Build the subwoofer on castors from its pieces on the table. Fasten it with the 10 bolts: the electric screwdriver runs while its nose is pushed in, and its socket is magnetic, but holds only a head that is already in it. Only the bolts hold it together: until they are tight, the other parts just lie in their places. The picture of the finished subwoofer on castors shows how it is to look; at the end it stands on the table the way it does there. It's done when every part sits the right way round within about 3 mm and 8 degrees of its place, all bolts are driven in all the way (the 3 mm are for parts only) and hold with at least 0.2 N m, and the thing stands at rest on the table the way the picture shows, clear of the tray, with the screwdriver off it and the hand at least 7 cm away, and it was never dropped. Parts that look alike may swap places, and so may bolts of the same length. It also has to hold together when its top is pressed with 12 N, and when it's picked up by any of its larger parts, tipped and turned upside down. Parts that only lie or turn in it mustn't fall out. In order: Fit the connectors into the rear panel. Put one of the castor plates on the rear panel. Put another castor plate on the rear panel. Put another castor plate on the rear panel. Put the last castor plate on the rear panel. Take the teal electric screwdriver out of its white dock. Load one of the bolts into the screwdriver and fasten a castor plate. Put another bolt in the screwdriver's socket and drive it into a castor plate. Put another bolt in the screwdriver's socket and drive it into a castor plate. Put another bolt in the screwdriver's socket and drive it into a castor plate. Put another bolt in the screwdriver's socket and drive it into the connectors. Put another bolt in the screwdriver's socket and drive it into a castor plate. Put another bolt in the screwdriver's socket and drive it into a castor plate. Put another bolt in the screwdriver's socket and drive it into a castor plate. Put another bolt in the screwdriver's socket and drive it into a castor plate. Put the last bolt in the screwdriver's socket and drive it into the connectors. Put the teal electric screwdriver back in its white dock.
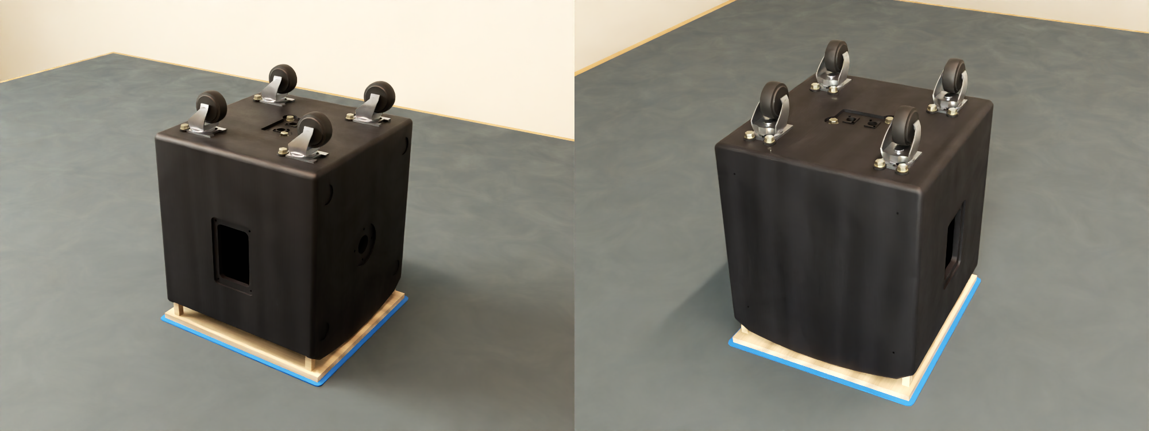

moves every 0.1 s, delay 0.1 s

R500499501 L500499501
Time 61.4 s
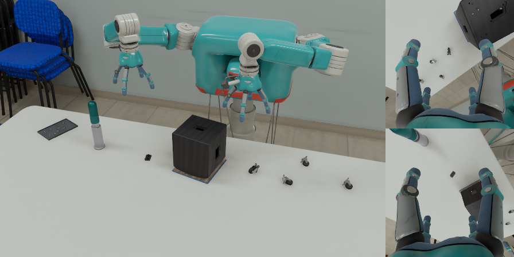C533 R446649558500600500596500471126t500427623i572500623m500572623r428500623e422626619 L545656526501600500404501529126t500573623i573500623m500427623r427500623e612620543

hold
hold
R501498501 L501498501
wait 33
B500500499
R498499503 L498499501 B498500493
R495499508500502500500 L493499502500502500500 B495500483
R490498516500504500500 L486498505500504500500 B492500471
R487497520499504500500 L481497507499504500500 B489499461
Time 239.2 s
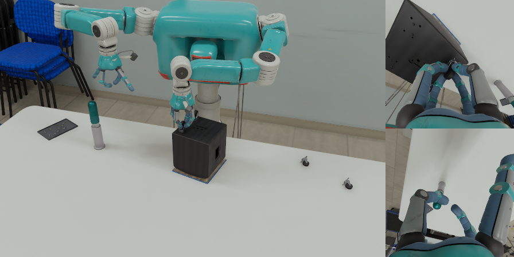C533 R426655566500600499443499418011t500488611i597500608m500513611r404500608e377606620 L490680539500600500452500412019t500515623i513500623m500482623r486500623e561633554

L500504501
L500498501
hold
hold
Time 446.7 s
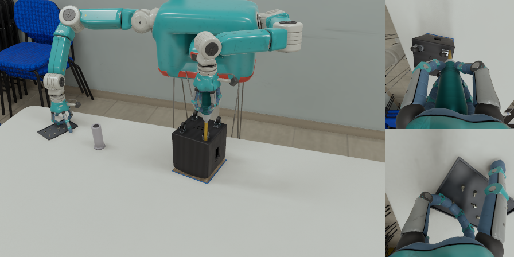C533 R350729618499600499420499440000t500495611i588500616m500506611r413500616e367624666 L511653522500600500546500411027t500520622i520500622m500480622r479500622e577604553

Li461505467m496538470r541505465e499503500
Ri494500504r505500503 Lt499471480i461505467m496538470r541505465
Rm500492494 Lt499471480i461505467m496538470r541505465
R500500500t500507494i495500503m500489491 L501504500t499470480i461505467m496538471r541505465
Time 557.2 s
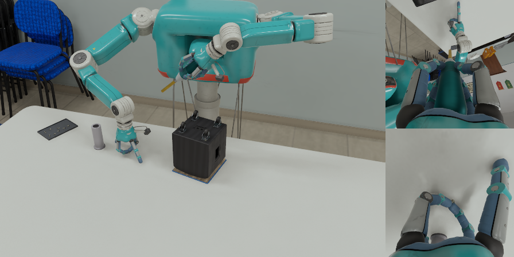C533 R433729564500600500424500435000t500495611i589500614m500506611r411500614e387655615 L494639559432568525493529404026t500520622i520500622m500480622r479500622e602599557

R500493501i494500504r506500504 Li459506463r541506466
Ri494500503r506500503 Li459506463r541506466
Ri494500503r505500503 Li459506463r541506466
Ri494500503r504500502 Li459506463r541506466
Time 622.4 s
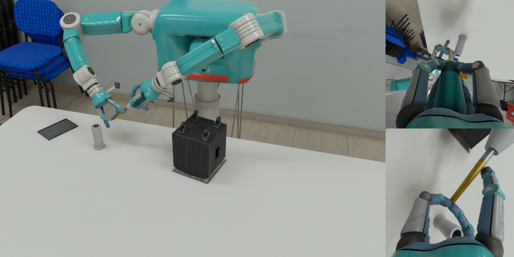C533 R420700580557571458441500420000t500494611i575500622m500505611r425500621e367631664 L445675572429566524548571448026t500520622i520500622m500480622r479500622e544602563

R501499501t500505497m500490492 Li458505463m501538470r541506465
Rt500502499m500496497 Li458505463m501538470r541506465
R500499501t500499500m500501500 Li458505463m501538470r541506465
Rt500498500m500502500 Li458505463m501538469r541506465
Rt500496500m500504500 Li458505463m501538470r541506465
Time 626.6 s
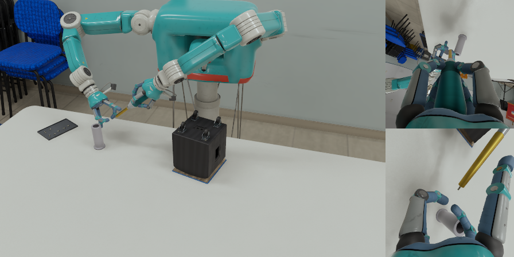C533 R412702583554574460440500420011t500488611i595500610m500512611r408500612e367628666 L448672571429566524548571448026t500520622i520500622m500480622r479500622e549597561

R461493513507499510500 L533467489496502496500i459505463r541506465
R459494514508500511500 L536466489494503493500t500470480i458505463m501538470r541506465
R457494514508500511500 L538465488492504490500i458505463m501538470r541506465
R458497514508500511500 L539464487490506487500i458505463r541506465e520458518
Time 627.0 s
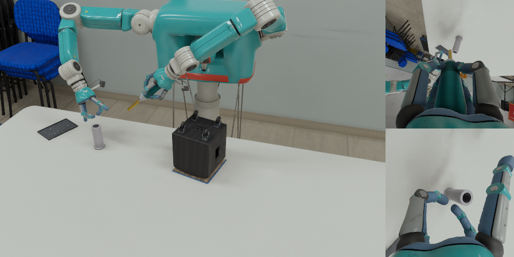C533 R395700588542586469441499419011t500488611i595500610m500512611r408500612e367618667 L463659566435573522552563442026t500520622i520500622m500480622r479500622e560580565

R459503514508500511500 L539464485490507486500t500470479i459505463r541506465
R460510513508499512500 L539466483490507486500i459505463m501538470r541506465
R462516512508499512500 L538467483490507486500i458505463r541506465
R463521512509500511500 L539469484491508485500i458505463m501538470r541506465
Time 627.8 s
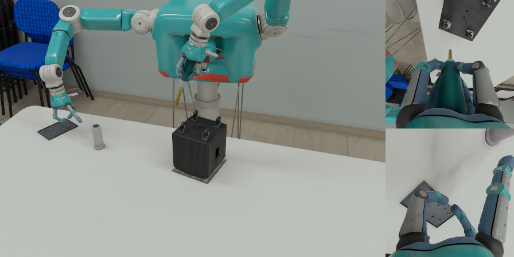C533 R360714598511599492442500419011t500488611i595500610m500512611r408500612e367626664 L500638552475597508554521419026t500520622i520500622m500480622r479500622e573558579

R474519508506500508500 L547499482493508485500i458505463m501538470r541506465
R483516505504500506500 L542499484494507487500i458505463m501538470r541506465
R491510503 L531498489496505490500i458505463m501538470r541506465e508500500
R496505502 L520497492497503493500i458505463m501538470r541506465e508503496
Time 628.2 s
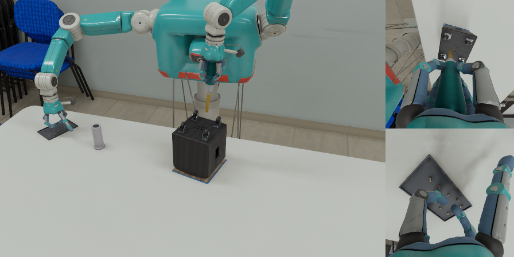C533 R350722601501600500442500419011t500488611i595500610m500512611r408500612e367632661 L519638545496600501547503412026t500520622i520500622m500480622r479500622e578557581

R499501501500500501500 Li458505462m501538469r541506465
L503497499500501499500i458505462m501538469r541506465
Lt500469479i458505463m501538470r541506465
Li458505463m501538470r541506465
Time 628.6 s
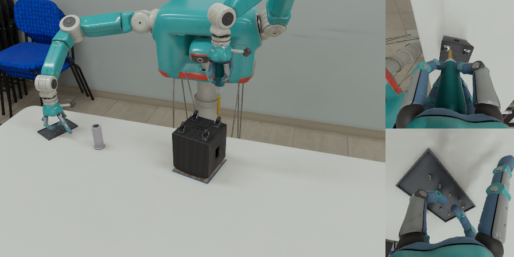C533 R349723601500600500442500419011t500488611i595500610m500512611r408500612e367633661 L523638543500600500545500411026t500520622i520500622m500480622r479500622e579558580

Lt500470479i458505462m501538469r541506465
Li458505462m501538469r541506465
Li458505462m501538469r541506465
Li458505463m501538470r541506465
Li458505463m501538470r541506465
Li458505462m501538469r541506465
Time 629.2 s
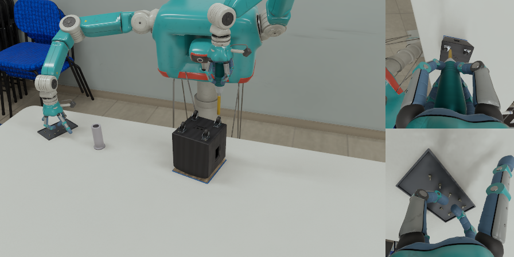C533 R349723601500600500442500419011t500488611i595500610m500512611r408500612e367633661 L523638543500600500545500411026t500520622i520500622m500480622r479500622e579558580

Li458505462m501538469r541506465
Li458505462m501538469r541506465
Li458505463m501538470r541506465
Li458505463m501538470r541506465
Li458505462m501538469r541506465
Li458505462m501538469r541506465
Li458505462m501538469r541506465
Li458505463m501538470r541506465
L500498501i458505463m501538470r541506465
L499500501i458505462m501538469r541506465
L499503501i458505462m501538469r541506465
L499508501i458505462m501538469r541506465
L500512500i458505462m501538469r541506465
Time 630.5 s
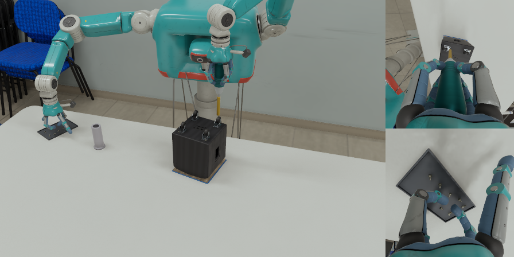C533 R349723601500600500442500419011t500488611i595500610m500512611r408500612e367633661 L522640543500600500545500411026t500520622i520500622m500480622r479500622e578559579

L500514500i458505462m501538469r541505465
L500515501i458505462m501538469r541505465
L500512501i458505462m501538469r541505465
L500507501i458505462m501538469r541505465
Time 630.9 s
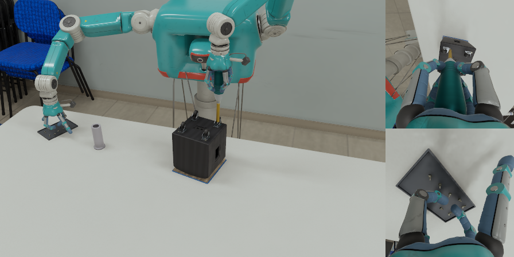C533 R349723601500600500442500419011t500488611i595500610m500512611r408500612e367633661 L522648543500600500545500411026t500520622i520500622m500480622r479500622e577561577

Li458505462m501538469r541505465
L500498501i458505462m501538469r541505465
Li458505462m501538469r541505465
Li458505462m501538469r541505465
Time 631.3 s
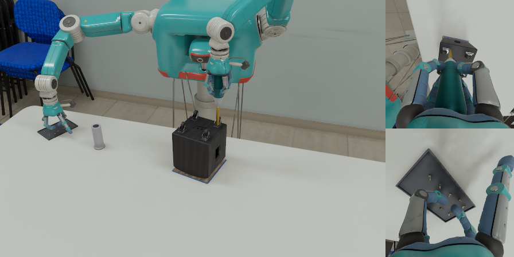C533 R349723601500600500442500419011t500488611i595500610m500512611r408500612e367633661 L522649543500600500545500411026t500520622i520500622m500480622r479500622e577561576

Li458505462m501538469r541505465
Li458505462m501538469r541505465
Li458505462m501538469r541505465
Li458505462m501538469r541505465
Li458505462m501538469r541505465
Li458505462m501538469r541505465
Li458505462m501538469r541505465
Li458505462m501538469r541505465
Li458505462m501538469r541505465
Li458505462m501538469r541505465
Li458505462m501538469r541505465
Li458505462m501538469r541505465
Li458505462m501538469r541505465
Li458505462m501538469r541505465
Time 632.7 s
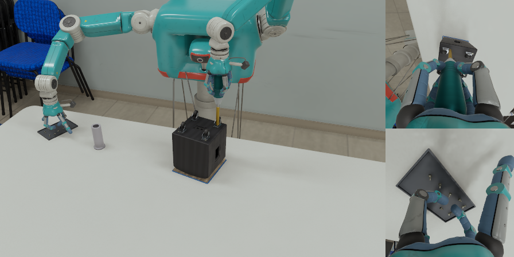C533 R349723601500600500442500419011t500488611i595500610m500512611r408500612e367633661 L522649543500600500545500411026t500520622i520500622m500480622r479500622e577561576

Li458505462m501538469r541505465
Li458505462m501538469r541505465
L501498502i458505462m501538469r541505465
L501499502i458505462m501538469r541505465
L501501502i458505462m501538469r541505465
L501502501i458505462m501538469r541505465
L501503501i458505462m501538469r541505465
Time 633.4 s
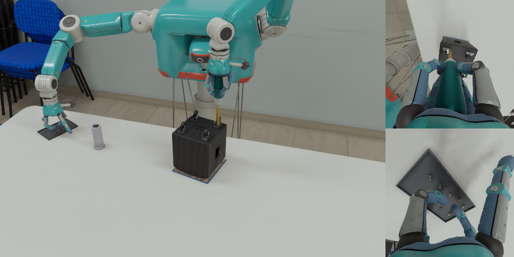C533 R349723601500600500442500419011t500488611i595500610m500512611r408500612e367633661 L522650543500600500545500411026t500520622i520500622m500480622r479500622e577561576

L501503501i458505462m501538469r541505465
L501503501i458505462m501538469r541505465
L500498501i458505463m501538470r541505465
Lt500470480i459505463m501538470r541505465
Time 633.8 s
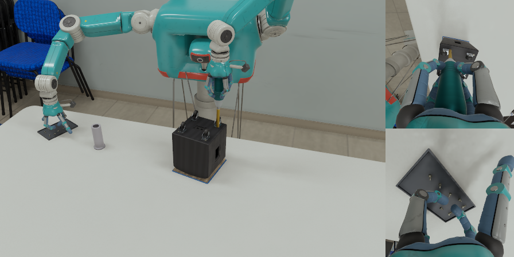C533 R349723602500600500442500419011t500488611i595500610m500512611r408500612e367633661 L522651543500600500545500411026t500520622i520500622m500480622r479500622e576562576

Lt500470479i458505462m501538469r541505465
Li458505462m501538469r541505465
Li458505462m501538469r541505465
Li458505462m501538469r541505465
Li458505462m501538469r541505465
Li458505463m501538470r541505465
Li458505463m501538470r541505465
Li458505462m501538469r541505465
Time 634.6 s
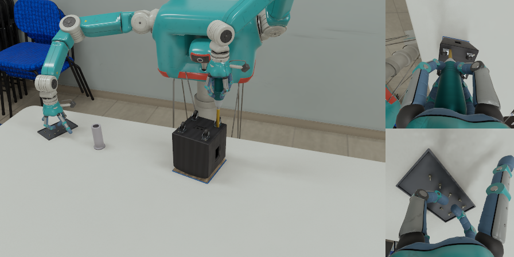C533 R349723601500600500442500419011t500488611i595500610m500512611r408500612e367633661 L522651543500600500545500411026t500520622i520500622m500480622r479500622e576562576

Li458505462m501538469r541505465
Li458505462m501538469r541505465
Li458505462m501538469r541505465
Li458505462m501538469r541505465
Li458505462m501538469r541505465
Li458505462m501538469r541505465
Li458505462m501538469r541505465
Li458505462m501538469r541505465
Li458505462m501538469r541505465
Li458505462m501538469r541505465
Li458505462m501538469r541505465
L501499501i458505462m501538469r541505465
L501501501i458505462m501538469r541505465
L500502501t500470480i458505463m501538469r541505465
L500502501i458505463m501538469r541505465
Li458505463m501538469r541505465
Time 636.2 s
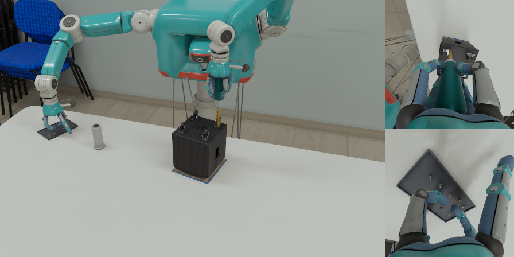C533 R349723602500600500442500419011t500488611i595500610m500512611r408500612e367633661 L522652543500600500545500411026t500520622i520500622m500480622r479500622e576562575

Li458505463m501538470r541505465
Li458505463m501538470r541505466
Li458505463m501538470r541505466
Li458505462m501538469r541505465
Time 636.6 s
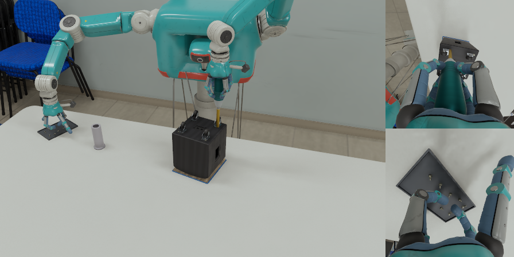C533 R349723602500600500442500419011t500488611i595500610m500512611r408500612e367633661 L522652543500600500545500411026t500520622i520500622m500480622r479500622e576562575

L501502500i458505462m501538469r541505465
L501503500i458505463m501538469r541505465
Li459505463m501538469r541505465
L500502501i459505463m501538470r541505465
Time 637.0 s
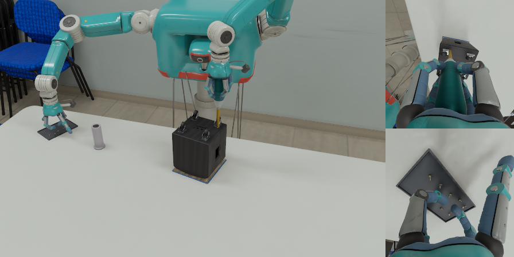C533 R349723602500600500442500419011t500488611i595500610m500512611r408500612e367633661 L522652543500600500545500411026t500520622i520500622m500480622r479500622e576562575

Li458505463m501538470r541505465
L500503501i459505463m501538470r541505465
Li459505463m501538470r541505465
Li459505463m501538469r541505465
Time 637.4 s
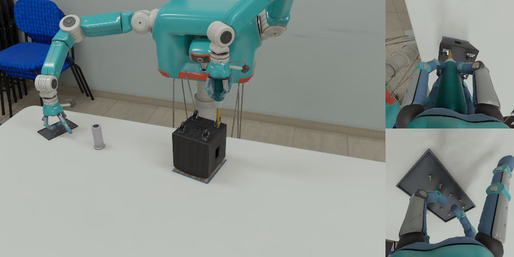C533 R349723602500600500442500419011t500488611i595500610m500512611r408500612e367633661 L522652543500600500545500411026t500520622i520500622m500480622r479500622e576562575

Li459505463m501538469r541505465
L501503501i459505463m501538469r541505465
Li459505463m501538469r541505465
Li459505463m501538469r541505465
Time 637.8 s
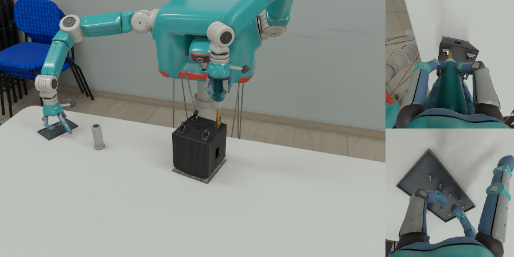C533 R349723602500600500442500419011t500488611i595500610m500512611r408500612e367633661 L522653543500600500545500411026t500520622i520500622m500480622r479500622e576562575

Li459505463m501538469r541505465
L501503501i459505463m501538469r541505465
Li459505463m501538469r541505465
Li459505463r541505465
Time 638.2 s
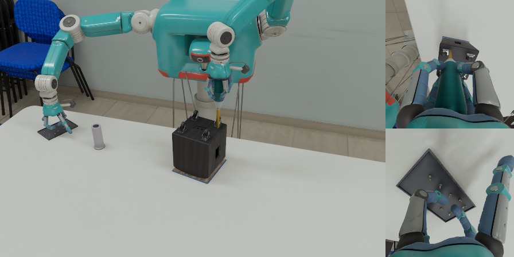C533 R349723602500600500442500419011t500488611i595500610m500512611r408500612e367633661 L522653543500600500545500411026t500520622i520500622m500480622r479500622e576562575

Li459505463r541505465
R500499500 L500503501i459505463r541505465
R500501500 Li459505463r541505465
R501504501500499500500 Li459505463r541505465
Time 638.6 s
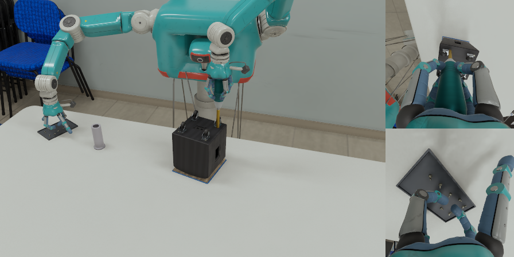C533 R349723602500600500442500419011t500488611i595500610m500512611r408500612e367633661 L522653543500600500545500411026t500520622i520500622m500480622r479500622e576562575

R501505501 Li459505463r541505465
R500504501500499500500 L501503501i459505463r541505465
R500504501500498500500 Li459505463r541505465
R500504501 Li459505463r541505465
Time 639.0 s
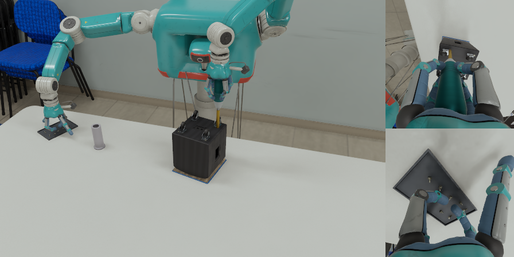C533 R349726602500600500443500418011t500488611i595500610m500512611r408500612e367635661 L522653543500600500545500411026t500520622i520500622m500480622r479500622e576562575

R500504500 Li459505463r541505465
R500504500 L501503501i459505463r541505465
R501504500 Lt500471481i459505464m501538470r541505465
R500504500 L501503501i459505464m501538470r541505465
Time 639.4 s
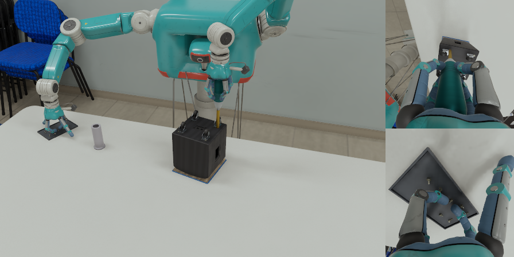C533 R349728602500600500444500417011t500488611i595500610m500512611r408500612e367637660 L522653543500600500546500411026t500520622i520500622m500480622r479500622e576562575

R500504500 Lt500470480i459505464m501538470r541505465
R500502500 Li459505464m501538470r541505466
R500498500t500500501m500501501 Li459505464m501538470r541505465
Li459505463r541505465
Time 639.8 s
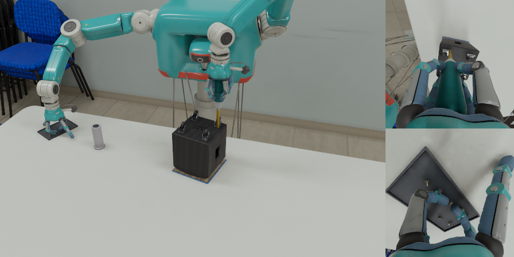C533 R349729602500600500444500417010t500488610i595500610m500512610r408500612e368637660 L522653543500600500546500411026t500520622i520500622m500480622r479500622e576562575

Li459505463r541505465
R501499500t500499501 Li459505463r541505465
Rm500500501 Li459505463r541505465
Rt500499502 Li459505463r541505465
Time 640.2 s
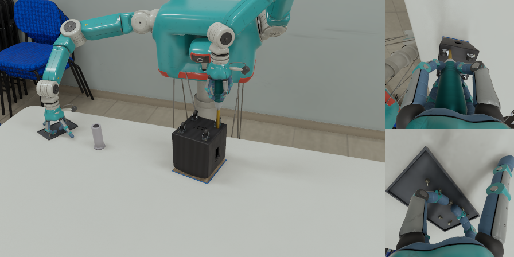C533 R349729602500600500444500417010t500488611i595500610m500512611r408500612e368637660 L522653543500600500545500411026t500520622i520500622m500480622r479500622e576562575

Li459505463r541505465
Li459505463r541505465
Li459505463r541505465
Rt500498501 Li459505463r541505465
Li459505463r541505465
Li459505463r541505465
Li459505464m501538470r541505465
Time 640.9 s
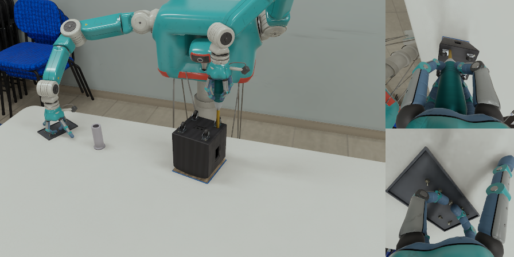C533 R349729602500600500444500417010t500488611i595500610m500512611r408500612e368637660 L522653543500600500545500411026t500520622i520500622m500480622r479500622e576562575

Rm500501500 Li459505464m501538470r541505465
Li459505464m501538470r541505465
Li459505464m501538470r541505465
Li459505464m501538470r541505465
Rm500501501 Li459505464m501538470r541505465
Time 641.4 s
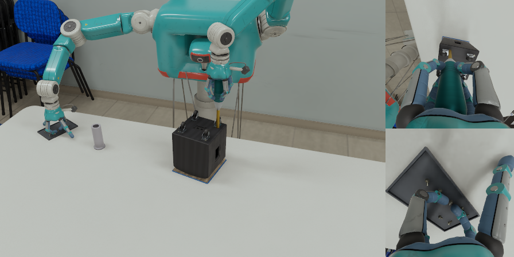C533 R349729602500600500444500417011t500488611i595500610m500512611r408500612e368637660 L522653543500600500545500411026t500520622i520500622m500480622r479500622e576562575

Li459505464m501538470r541505465
Li459505464m501538470r541505465
Li459505464m501538470r541505465
Li459505464m501538470r541505465
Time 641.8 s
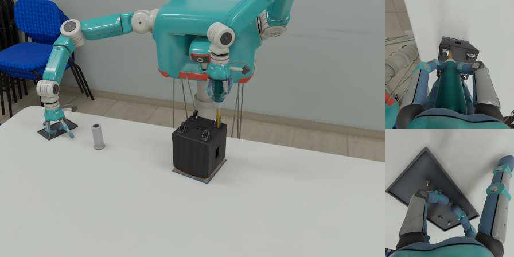C533 R349729602500600500444500417011t500488611i595500610m500512611r408500612e368637660 L522653543500600500545500411026t500520622i520500622m500480622r479500622e576562575

Rt500498502 Li459505464m501538470r541505465
Li459505464m501538470r541505465
Li459505464m501538470r541505465
Li459505464m501538470r541505465
Li459505464m501538470r541505465
Rt500499502i501500499m500500501 Li459505464m501538470r541505465
Rt500504500m500495500 Li459505464m501538470r541505465
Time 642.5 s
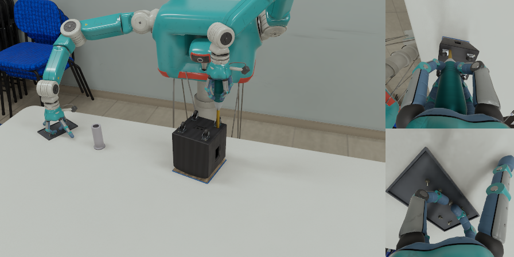C533 R349729602500600500444500417011t500488611i595500610m500512611r408500612e368637660 L522653543500600500545500411026t500520622i520500622m500480622r479500622e576562575

R500500500t500505500 Li459505464m501538470r541505465
Rt500505500m500495500 Li459505464m501538470r541505465
R499499500t500505500m500495500 Li459505464m501538470r541505465
R500499500t500504500m500495500 Li459505464m501538470r541505465
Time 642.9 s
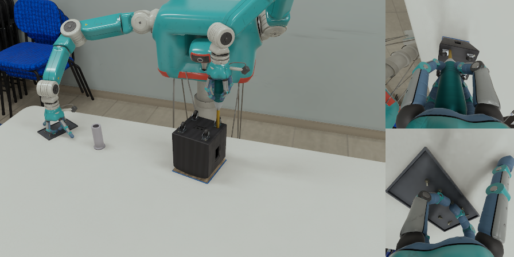C533 R349729602500600500444500417000t500493611i594500610m500507611r408500612e368637660 L522653543500600500545500411026t500520622i520500622m500480622r479500622e576562575

Rt500501499m500498499 Li459505464m501538470r541505465
Rt500502497i499500500m500495496r498500498 Li459505464m501538470r541505465
R500500500i498500502r499500500 Li459505464m501538470r541505465
Rt500504498i497500502m500494496r501500501 Li459505464m501538470r541505465
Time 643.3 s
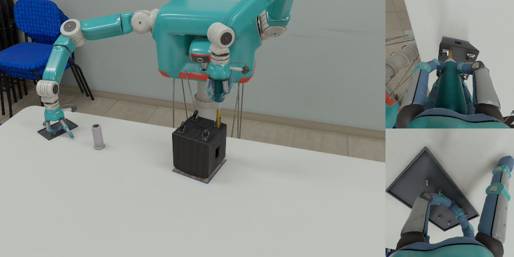C533 R349729602500600500444500417000t500494611i593500612m500506611r408500613e368637660 L522653543500600500545500411026t500520622i520500622m500480622r479500622e576562575

Rt500505498i497500502m500494496r502500502 Li459505464m501538470r541505465
Rt500505497i496500503m500493495r504500503 Li459505464m501538470r541505465
Ri494500504r505500503 Li459505464m501538470r541505465
Rr505500503 Li459505464m501538470r541505465
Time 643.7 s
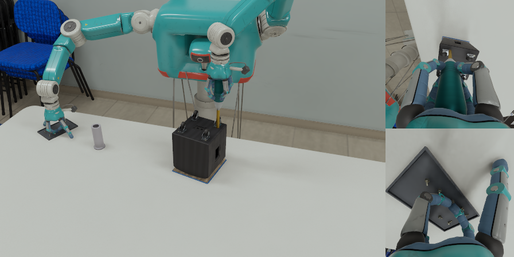C533 R349729602500600500444500417000t500495611i589500615m500506611r411500615e368637660 L522653543500600500545500411026t500520622i520500622m500480622r479500622e576562575

Ri494500504r506500504 Li459505464m501538470r541505465
Li459505464m501538470r541505465
Li459505464m501538470r541505465
Ri494500504m500492494r506500504 Li459505464m501538470r541505465
